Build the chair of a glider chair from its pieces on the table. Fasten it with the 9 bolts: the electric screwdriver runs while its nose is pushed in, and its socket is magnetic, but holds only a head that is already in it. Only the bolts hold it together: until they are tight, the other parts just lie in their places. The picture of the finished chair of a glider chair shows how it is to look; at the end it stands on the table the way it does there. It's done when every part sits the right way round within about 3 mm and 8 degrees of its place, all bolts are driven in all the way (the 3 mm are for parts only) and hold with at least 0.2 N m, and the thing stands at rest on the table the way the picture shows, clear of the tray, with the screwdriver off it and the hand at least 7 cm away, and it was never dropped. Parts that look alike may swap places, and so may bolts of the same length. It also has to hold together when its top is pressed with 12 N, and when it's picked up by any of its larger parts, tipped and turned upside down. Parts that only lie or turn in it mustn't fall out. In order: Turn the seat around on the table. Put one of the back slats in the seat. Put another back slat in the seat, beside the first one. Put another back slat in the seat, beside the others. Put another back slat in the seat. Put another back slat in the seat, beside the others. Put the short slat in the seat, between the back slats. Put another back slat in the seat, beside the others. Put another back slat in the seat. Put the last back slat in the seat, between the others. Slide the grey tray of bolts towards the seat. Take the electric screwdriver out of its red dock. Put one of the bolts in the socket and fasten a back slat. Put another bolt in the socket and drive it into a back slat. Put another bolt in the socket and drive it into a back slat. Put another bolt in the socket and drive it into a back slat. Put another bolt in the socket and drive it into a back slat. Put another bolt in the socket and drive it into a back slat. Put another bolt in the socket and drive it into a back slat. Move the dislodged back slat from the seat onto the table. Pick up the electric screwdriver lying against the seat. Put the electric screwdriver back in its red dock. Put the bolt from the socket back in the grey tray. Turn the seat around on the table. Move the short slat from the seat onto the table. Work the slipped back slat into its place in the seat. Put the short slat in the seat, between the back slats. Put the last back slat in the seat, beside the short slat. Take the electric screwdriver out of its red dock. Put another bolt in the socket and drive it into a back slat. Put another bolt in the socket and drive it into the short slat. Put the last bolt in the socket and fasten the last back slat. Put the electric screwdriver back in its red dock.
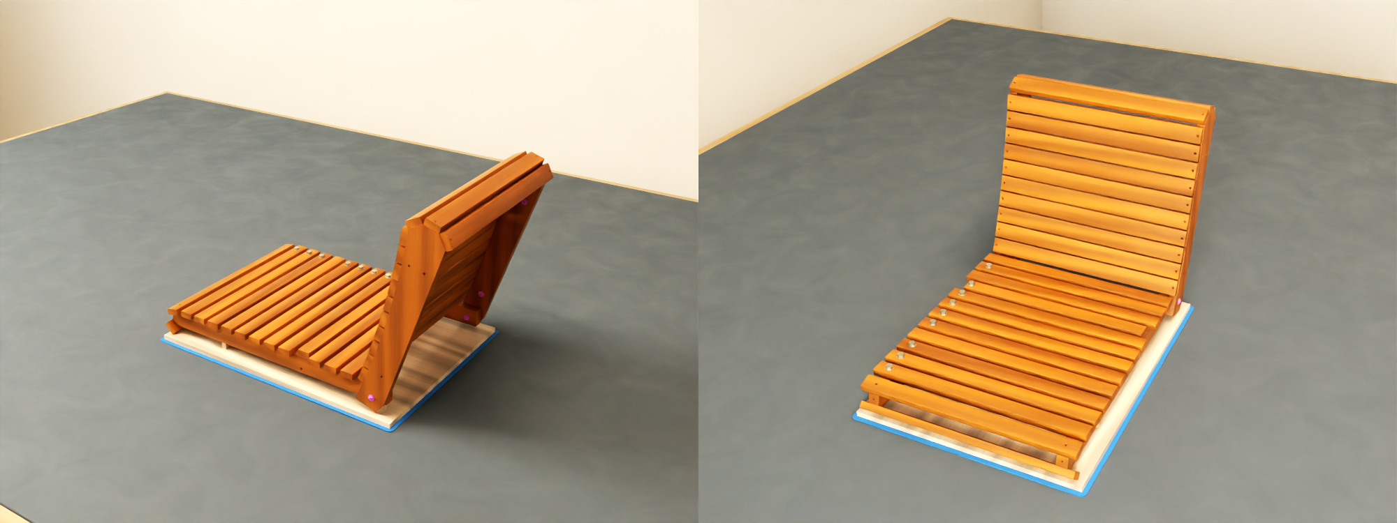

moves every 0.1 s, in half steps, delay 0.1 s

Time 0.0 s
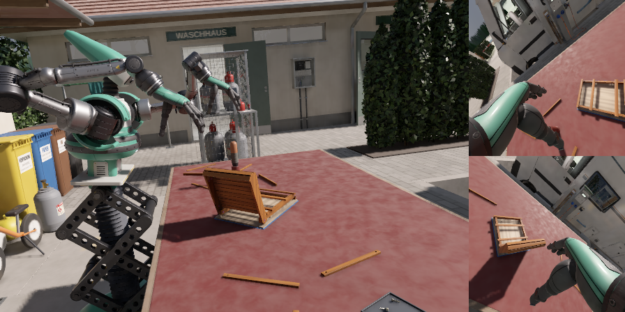C513 R460533488500600500599500514096t515488623i521606624m504606625r487607622l472604602e354492462 L490527575500600500401500486096t515512623i521394624m504394625r487393622l472396602e443520643

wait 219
L497502501500506500500e498496511
L494508501502516501500e495490523
L490512505503530502500e489484538
L487516506505540503500t500499500i500501500m500501500r500501500l500501500e487488546
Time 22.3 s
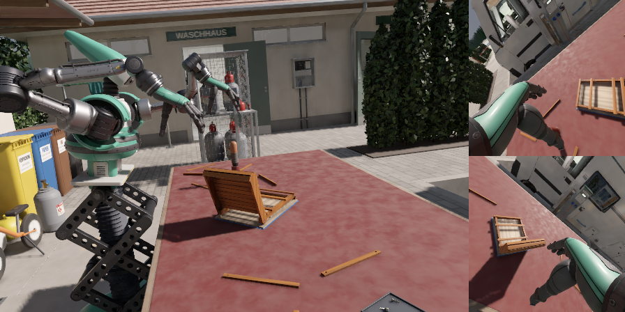C513 R460533488500600500599500514096t515488623i521606624m504606625r487607622l472604602e355492462 L489528576500600501400500493096t515512623i521394624m504394625r487393622l472396602e442519645

L483522508505550503500t500494501i500506501m500507500r500507500l500505503
L478528507507558504500t500489501i500511501m500512500r500512500l500508504
R500498500 L478528507506562506500t500487501i500513501m500512500r500512500
L477528509506564506500t500494500i500505500m500505500r500505500l501507503
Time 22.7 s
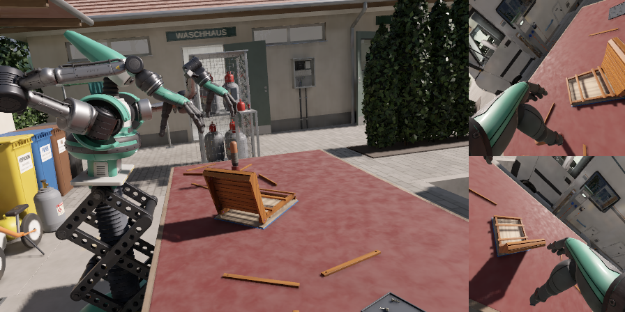C513 R460533488500600500599500514096t515488623i521606624m504606625r487607622l472604602e355492462 L485532577498600506404497529086t515504624i521403625m504403625r488402622l472402605e440520654

L476528508506564506500t500495500i500504500m500505500r500505500
L476528508507564504500t500493500i500503500m500503500l500503502e487524527
L477528506507564504500t500483501i500509501m500505500
L477528509507564504500t499500500i500501500m500501500
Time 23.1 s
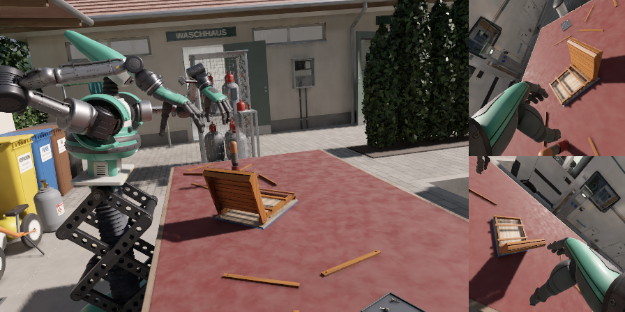C513 R460533488500600500599500514096t515488623i521606624m504606625r487607622l472604602e354492462 L481538579499599512426491567071t515495624i521410626m504409625r488409622l472406608e438526660

L476530508506564506500t500505500
L477530509507564504500
L477528506507566504500
L477528506507566504500
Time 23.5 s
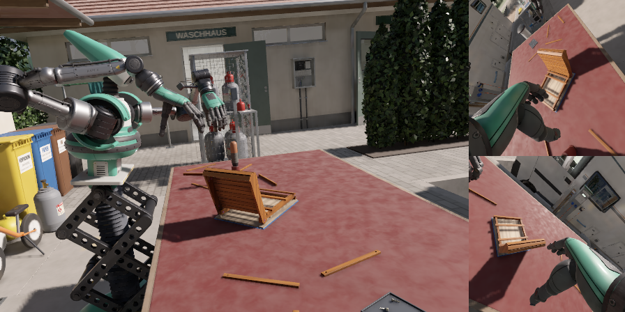C513 R460533488500600500599500514096t515488623i521606624m504606625r487607622l472604602e354492462 L476545581503599517468485594072t515497625i521410626m504410625r488409622l472409609e436532662

L477528506507564504500
L476530508507564504500
L477528509507562504500
L478528507507558504500
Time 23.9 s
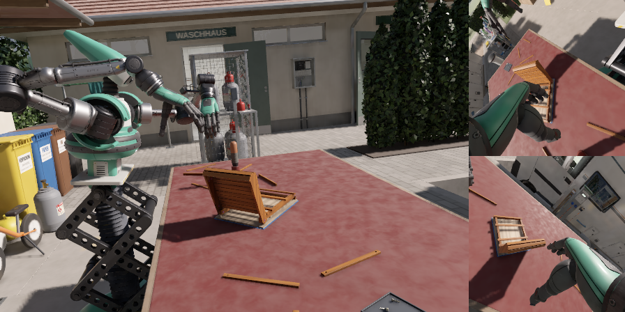C513 R460533488500600500599500514096t515488623i521606624m504606625r487607622l472604602e354492462 L472550582507598519507481598072t515497625i521410626m504410625r488409622l472409609e436535661

L481524507507552504500
L482522505507546504500
L487516506505540503500
L487514506503534502500
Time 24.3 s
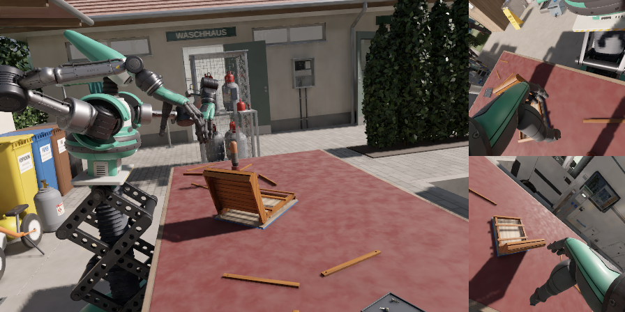C513 R460533488500600500599500514096t515488623i521606624m504606625r487607622l472604602e354492462 L468555583511597520541477588072t515497625i521410626m504410625r488409622l472409609e437537658

L490512505503526502500e504494498
L491510503503520502500
L496504502502512501500e503486502
hold
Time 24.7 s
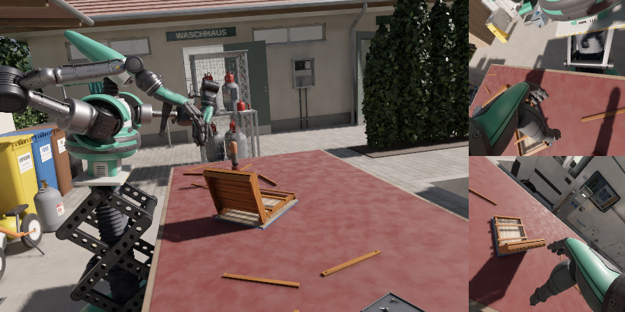C513 R460533488500600500599500514096t515488623i521606624m504606625r487607622l472604602e354492462 L466557584513597520556476579072t515497625i521410626m504410625r488409622l472409609e438537658

hold
hold
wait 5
B500498500
B500493500
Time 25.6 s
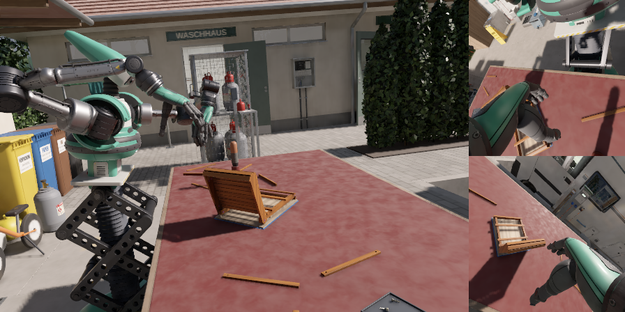C513 R460533488500600500599500514096t515488623i521606624m504606625r487607622l472604602e354492462 L466557584513597519557476579072t515497625i521410626m504410625r488409622l472409609e438535658

B500484500
B501475500
B501466500
B501459500
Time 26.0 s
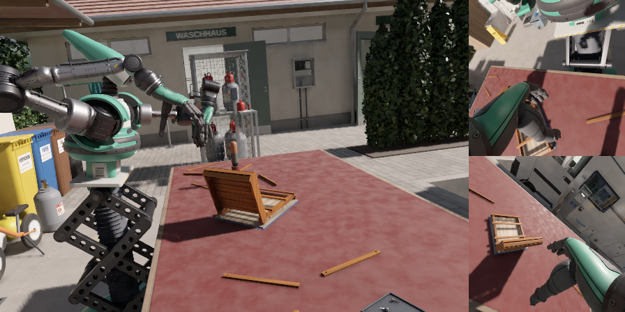C513 R461533481500600500599500514096t515488623i521606624m504606625r487607622l472604602e355492457 L467557578514597519557477579072t515497625i521410626m504410625r488409622l472409609e438536652

B501453500
B501448500
B501443500
B502440500
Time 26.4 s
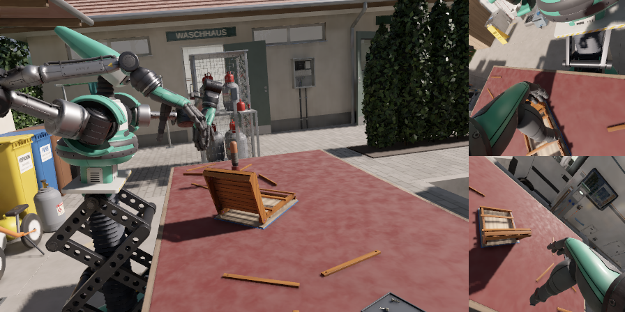C513 R464533462500600500599500514096t515488623i521606624m504606625r487607622l472604602e358492439 L470557559513597519557477579072t515497625i521410626m504410625r488409622l472409609e441536635

B502439500
B502440500
B501441500
B501444500
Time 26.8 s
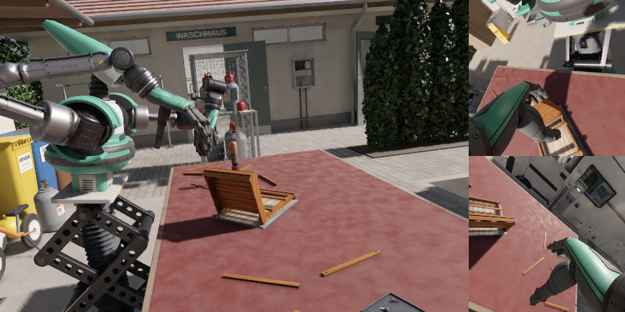C513 R468533435500600500599500514096t515488623i521606624m504606625r487607622l472604602e363492410 L475557531513597520557476579072t515497625i521410626m504410625r488409622l472409609e446535605

B501448500
B501453500
B501460499
B501468500
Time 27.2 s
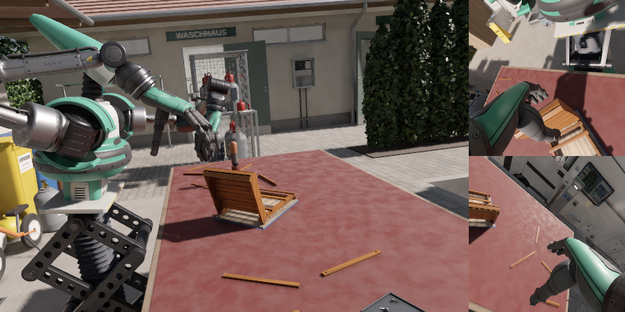C513 R471533417500600500599500514096t515488623i521606624m504606625r487607622l472604602e365492395 L478557514513597520557476579072t515497625i521410626m504410625r488409622l472409609e449535590

B501476500
B500484500
hold
hold
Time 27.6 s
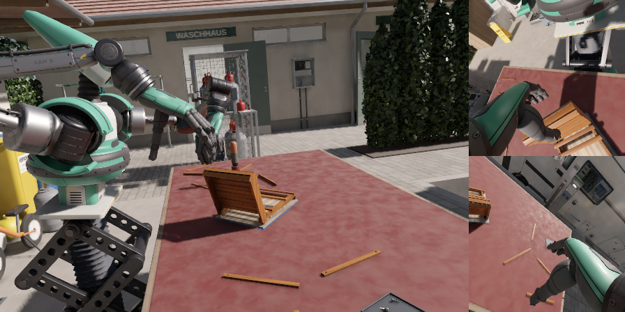C513 R472533408500600500599500513096t515488623i521606624m504606625r487607622l472604602e367492384 L479557505513597520557476579072t515497625i521410626m504410625r488409622l472409609e450535580

hold
hold
hold
hold
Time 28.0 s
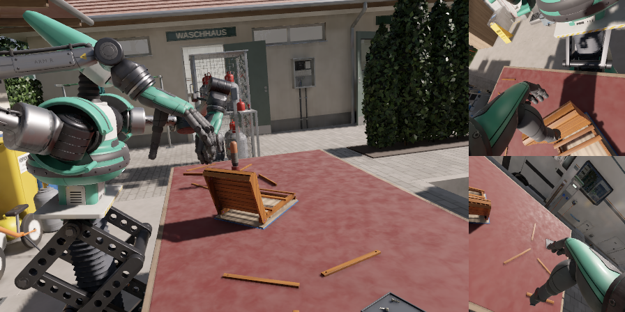C513 R472533409500600500599500513096t515488623i521606624m504606625r487607622l472604602e367492384 L479557506513597519557476579072t515497625i521410626m504410625r488409622l472409609e450535579

hold
hold
hold
hold
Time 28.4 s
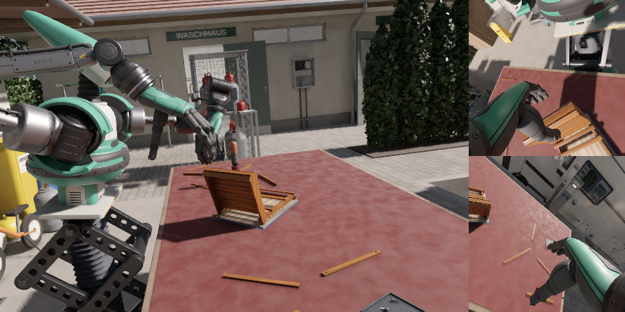C513 R472533409500600500599500513096t515488623i521606624m504606625r487607622l472604602e367492384 L479557506513597519557476579072t515497625i521410626m504410625r488409622l472409609e450535579

hold
hold
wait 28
L502506504
L506518506
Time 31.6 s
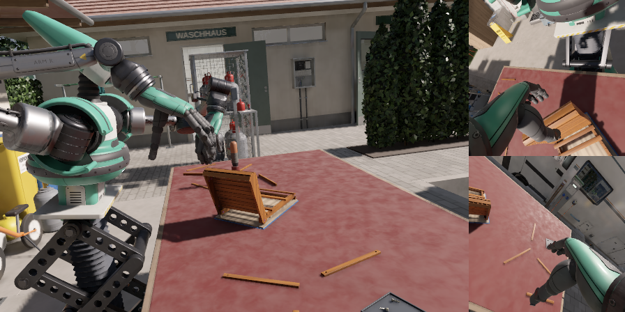C513 R472533409500600500599500513096t515488623i521606624m504606625r487607622l472604602e367492384 L479557506513597519557476579072t515497625i521410626m504410625r488409622l472409609e450535579

L506526509499498502500
L505528508
L504520505
hold
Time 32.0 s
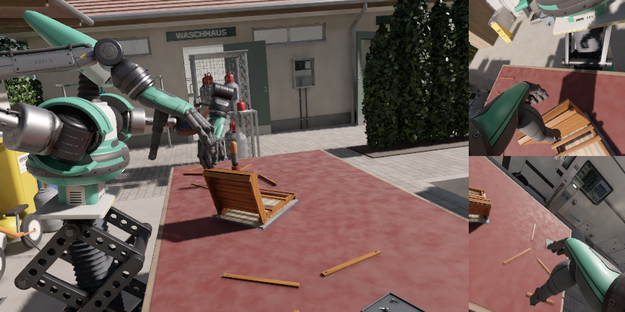C513 R472533409500600500599500513096t515488623i521606624m504606625r487607622l472604602e367492384 L480562507512597519557477579072t515497625i521410626m504410625r488409622l472409609e449538581

L500500500
hold
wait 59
L502506501
L504520505
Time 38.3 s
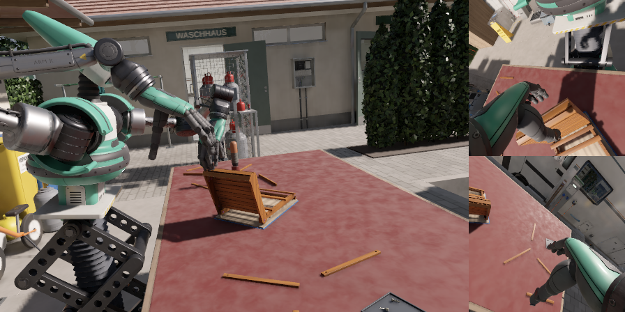C513 R472533409500600500599500513096t515488623i521606624m504606625r487607622l472604602e367492384 L480563507513597519557477579072t515497625i521410626m504410625r488409622l472409609e449538581

L505536508498500499500
L503546509
L503546509
L505538508
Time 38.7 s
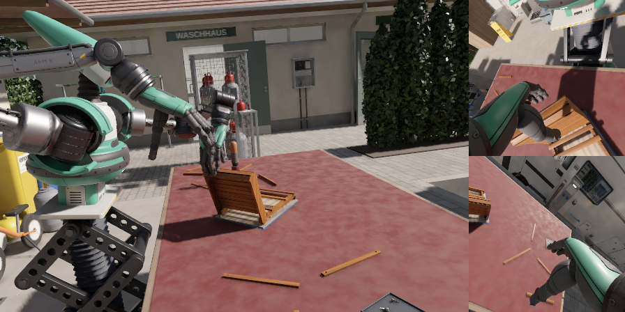C513 R472533409500600500599500513096t515488623i521606624m504606625r487607622l472604602e367492384 L481569508513597518556478579072t515497625i521410626m504410625r488409622l472409609e448542582

L504526505
hold
hold
Li500501500m500502500r500502500l500502500
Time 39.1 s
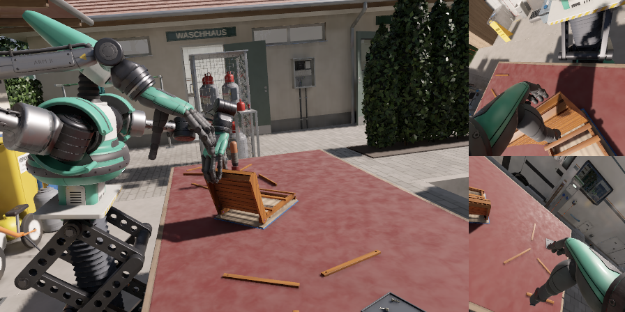C513 R472533409500600500599500513096t515488623i521606624m504606625r487607622l472604602e367492384 L482575510513597518556478579072t515497625i521410626m504410625r488409622l472409609e447544583

Lt500496500i500504500m500505500r500505500l500505501
L500500500r500505500l500504500
Li500504500m500505500r500505500l499501499
Lt500497500i500504500m500505500r500505500l499498498
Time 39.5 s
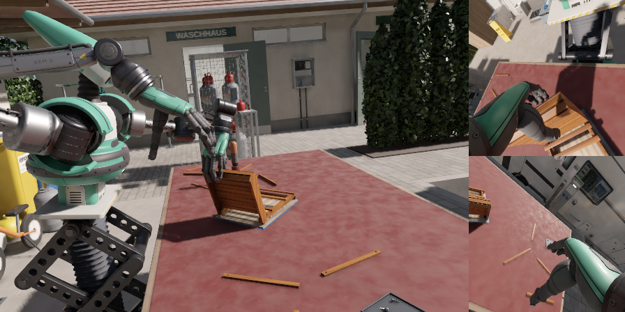C513 R472533409500600500599500513096t515488623i521606624m504606625r487607622l472604602e367492384 L482575510513597518556477579066t515494625i521413626m504414625r488413622l473417611e447544583

Lt500497500i500504500m500505500r500505500l499497498
Lt500496500i500505500m500505500r500505500l500494498
Lt500496500i500505500m500505500r500505500l500494499
Lt500496500i500505500m500505500r500505500
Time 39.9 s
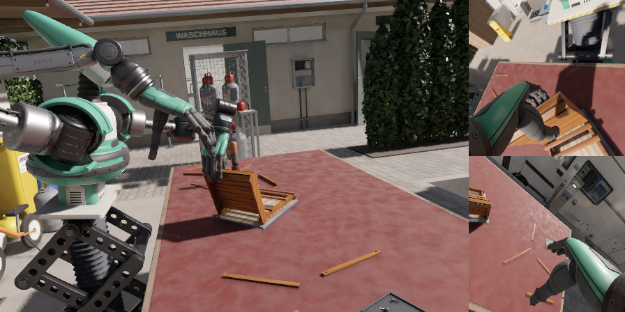C513 R472533409500600500599500513096t515488623i521606624m504606625r487607622l472604602e367492384 L482575510513597518556477579057t515491625i521418626m504419625r488419622l472414609e447544583

Lt500496500i500505500m500505500r500505500
Lt500496500i500505500m500505500r500501500
Lt500496500i500505500m500505500r500499500
Lt500496500i500502500m500505500r500499500
Lt500496500i500500499m500500499
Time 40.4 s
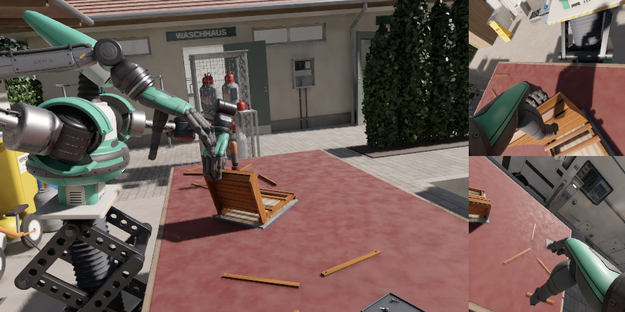C513 R472533409500600500599500513096t515488623i521606624m504606625r487607622l472604602e367492384 L482575509513597518557477579044t515484625i521425626m504427626r488422622l473410609e447544583

Lt500495500i500500499m500499500
hold
Lt500495500i500499501
Lt500495500
hold
Lt500488497i500507499m500505499r500502500l500501500
Lt502472490i500516496m500510497r500504499l500502501
Lt505458481i499524493m500514495r500507499l500503501
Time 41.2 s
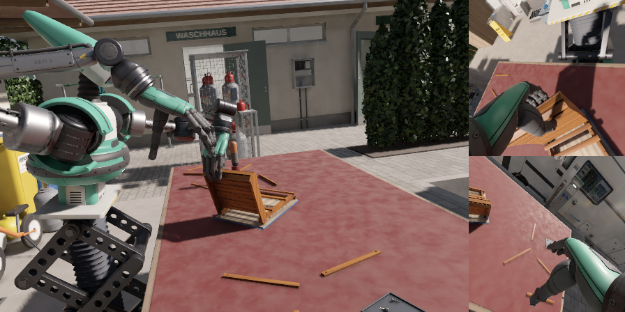C513 R472533409500600500599500513096t515488623i521606624m504606625r487607622l472604602e367492384 L482575510513597518556477579037t515477625i521424626m504426626r488422622l473410609e447544583

Lt505459481r500507499l500503501
Lt505459481i499523494m500513496r500507499l500501500
Lr501507499
Li500524494l501500500
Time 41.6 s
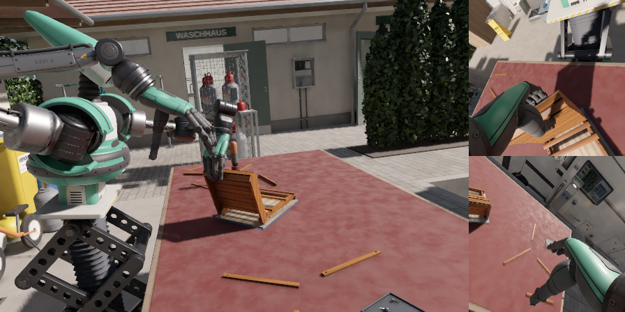C513 R473533409500600500599500513096t515488623i521606624m504606625r487607622l472604602e367492384 L482575510514597520556476579030t515473623i521426625m504430625r487424621l472414610e447544583

Lm501511496r501507499l500501500
Li499523494
Lr500507499
Ll500501500
hold
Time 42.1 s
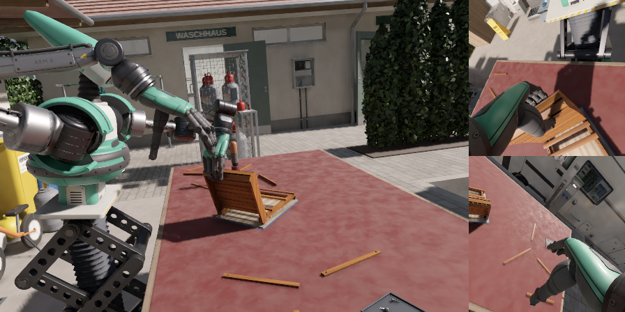C513 R472533409500600500599500513096t515488623i521606624m504606625r487607622l472604602e367492384 L482575510514597520556475579029t515473624i521427625m504431625r487425621l473415610e447544583

hold
hold
hold
hold
hold
hold
hold
hold
Lr500507498
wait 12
Lr501507499
hold
hold
hold
hold
hold
hold
L495492497
L498488499493500503500
L501484503492500505500
L502480504491500506500
L503480507t504463483m500508498r500507498
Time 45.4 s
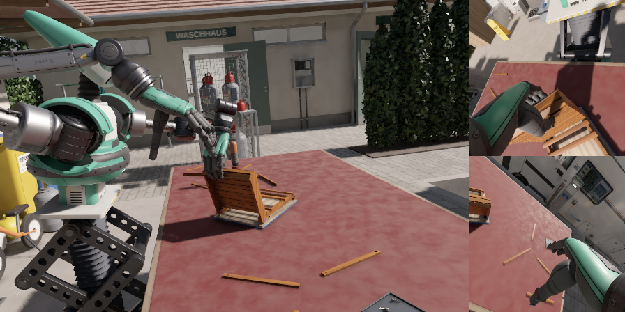C513 R472533409500600500599500513096t515488623i521606624m504606625r487607622l472604602e367492384 L483574510514597519557476579025t516470623i520428624m504433624r488426621l473415610e447543583

L505484508492500505500r500507498
L505486508
L502492504495500504500t504463482
hold
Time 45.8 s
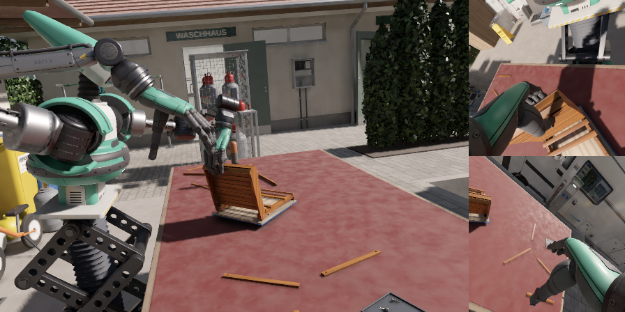C513 R472533409500600500599500513096t515488623i521606624m504606625r487607622l472604602e367492384 L483571512511598517557480579025t515471623i520429624m504433624r488427621l473415610e447543584

hold
hold
hold
hold
hold
hold
hold
Lm500507498
Li500520495
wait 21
L502498497496496502500
L504498493496492502500
L506498487497488501500
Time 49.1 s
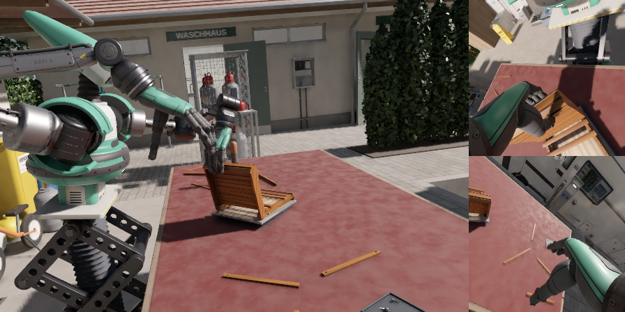C513 R472533409500600500599500513096t515488623i521606624m504606625r487607622l472604602e367492384 L483571512511598517557480580025t515471623i520429624m504433624r488427621l473415610e447543583

L507500486497484501500
L511500483497482501500
L512498482494478501500
L516498479494474501500
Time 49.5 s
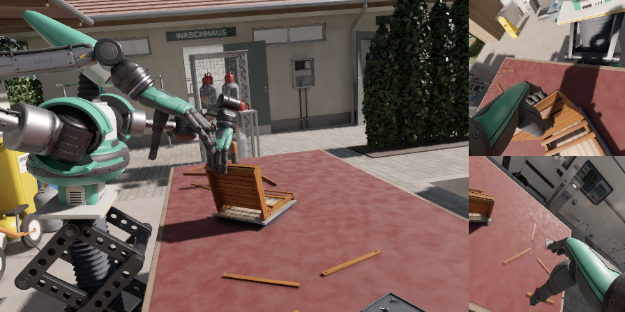C513 R472533409500600500599500513096t515488623i521606624m504606625r487607622l472604602e367492384 L485571509509598518549480585025t513471623i521429624m504433624r488427621l473415610e448543582

L518498476496472499500i500519495e503496495
L522498474497468501500t508462482i500518495
L525496473497466501500t509462482
L528498475496462499500t510462482i499517496l499502500
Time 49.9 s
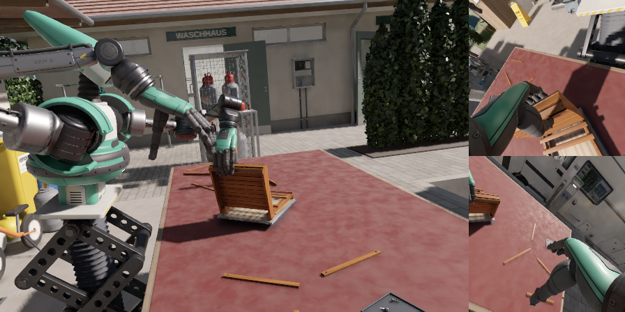C513 R472533409500600500599500513096t515488623i521606624m504606625r487607622l472604602e367492384 L489571504506598519533480592024t511471623i522431624m504433624r488426621l473414610e449542580

L533498476496460499500i499516496
L535498480496458499500t511462482m500506498
L538498482496458499500l499503501
L539498485496456499500t511462482
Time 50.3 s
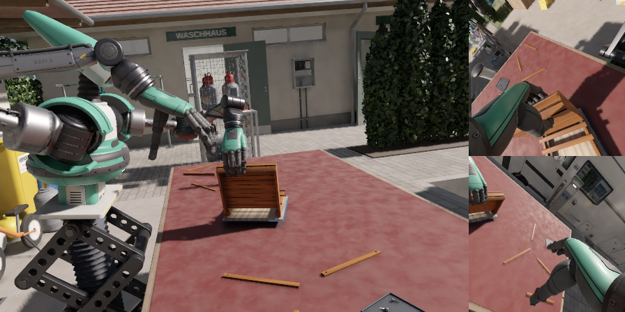C513 R472533409500600500599500513096t515488623i521606624m504606625r487607622l472604602e367492384 L495571500501598520508480598024t512471623i522431624m504433624r488426621l473414609e450541577

L538498486496456499500
L538498489497458498500t511462482l499502500
L540498493497458498500l499501500
L541498496497456498500
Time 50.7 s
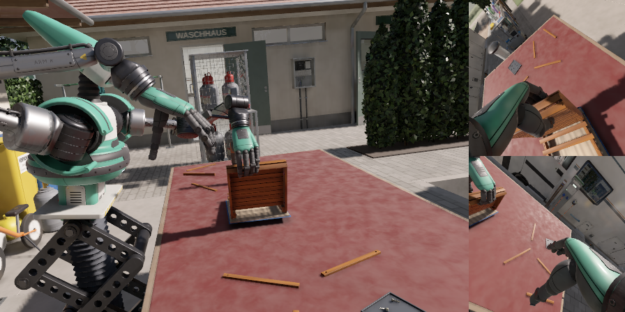C513 R472533409500600500599500513096t515488623i521606624m504606625r487607622l472604602e367492384 L503571497495598520481480596024t513471623i522431624m504433624r488427621l472415610e452540573

L542498499495456497500l499502500e503492499
L539498502495458497500t511462482
L541498507497458498500
L539498509498458496500l500503501
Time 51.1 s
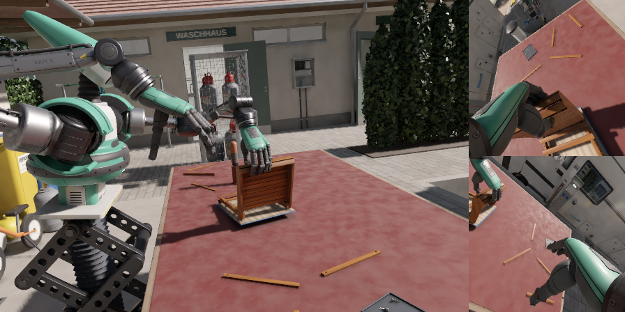C513 R472533409500600500599500513096t515488623i521606624m504606625r487607622l472604602e367493384 L511571497490598517455480587024t513471623i522431624m504433624r488427621l472415609e453538572

L540498512498456496500
L538498515498458496500
L536498519498458496500l500501500
L533498519498460496500i499517496
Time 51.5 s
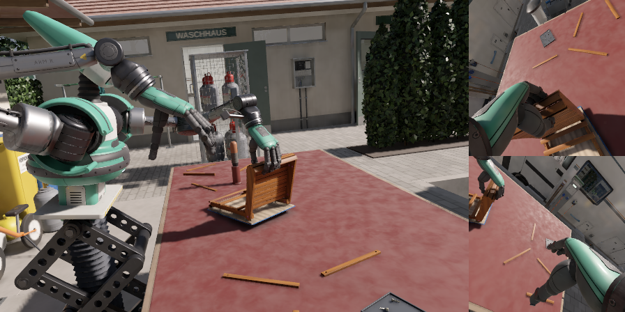C513 R472533409500600500599500513096t515488623i521606624m504606625r487607622l472604602e367493384 L519571499485598514431480570024t514471623i522431624m504434624r488427621l472415610e454536570

L530498520498462496500
L527498520499464494500
L525498524499466494500t511462481m500505499l500502500
L523498523499468494500
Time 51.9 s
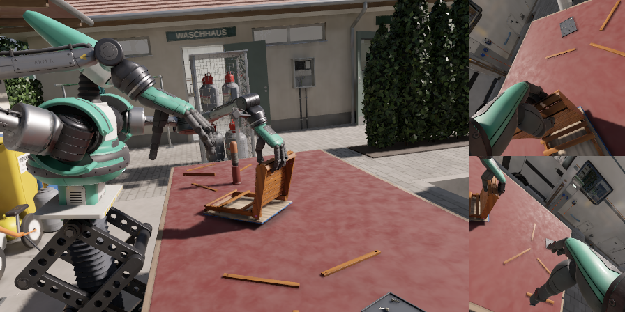C513 R472533409500600500599500513096t515488623i521606624m504606625r487607622l472604602e367493384 L525571503483598510416480551025t514471623i522430624m504433624r488427621l472415609e454535569

L522496521498470496500
L518496519498472496500i498518495m500506498l500502500e498492506
L516498520501474496500t510462482
L513498520501476496500r500507498l500502500
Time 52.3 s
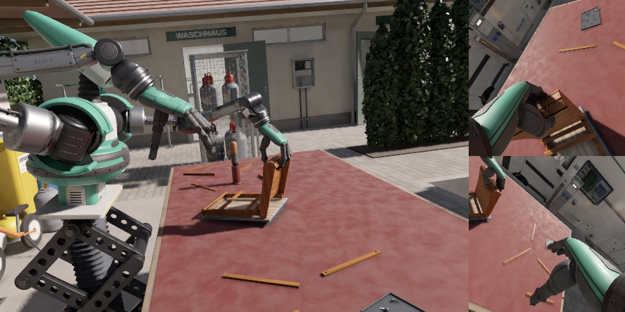C513 R472533409500600500599500513096t515488623i521606624m504606625r487607622l472604602e367492384 L528571507481598507409480536025t516471623i522430624m504433624r488427621l472416609e454535569

L511500519501478496500l500503500
L511498517501480496500m500505499
L510498514501482496500
L508498510501484496500l500503500
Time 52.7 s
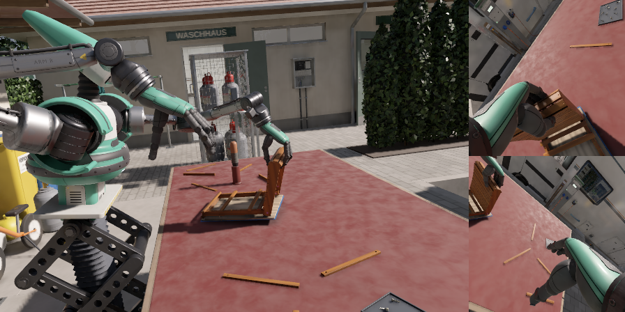C513 R472533409500600500599500513096t515488623i521606624m504606625r487607622l472604602e367492384 L531571511481598505405480523024t516471623i521430624m504434624r488428620l472417609e454534570

L506498509501486496500
L505498508501488496500
L505498508501490496500l500504501
hold
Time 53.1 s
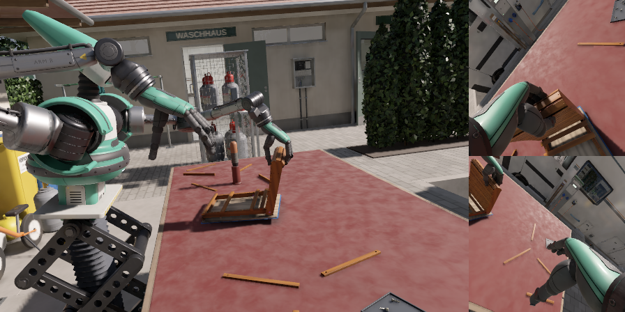C513 R472533409500600500599500513096t515488623i521606624m504606625r487607622l472604602e367492384 L532571512480598503403480515024t516471623i521430624m504434624r488429620l472417609e454533570

Lt508462481
Ll501502500
Lt508462482
hold
